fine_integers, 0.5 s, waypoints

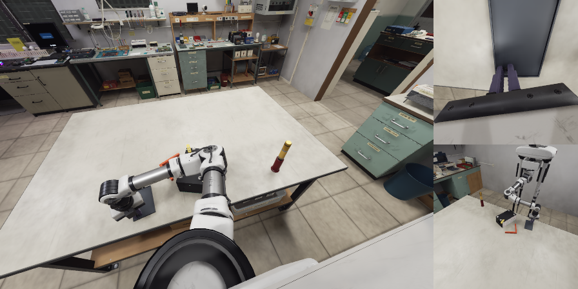R 569 250 15, 0 0 -100, 36 -93 0, 10. Base. Head -17 47. Camera 246 -24 712, 66 -20 -73, -29 -96 0
56928,25010,1499,-30878,-5738,-21,999,0,0,0,-2980,8126

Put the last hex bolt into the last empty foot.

56947,25014,1400,-30870,-5738,-46,624,0,0,0,-2961,8127
